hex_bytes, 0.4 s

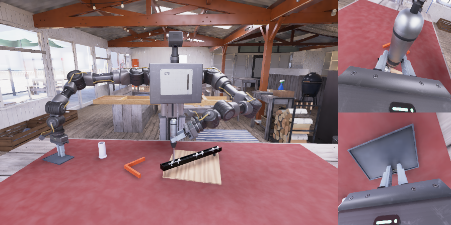R -654 512 1031, 0 100 0, -88 0 48, 15. L 20 346 866, -88 47 -2, -3 0 100, 35. Base. Camera 527, 0 24 97, 100 0 0

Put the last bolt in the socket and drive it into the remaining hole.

8047FF7FB800800800E32800800800800800800FED800800800
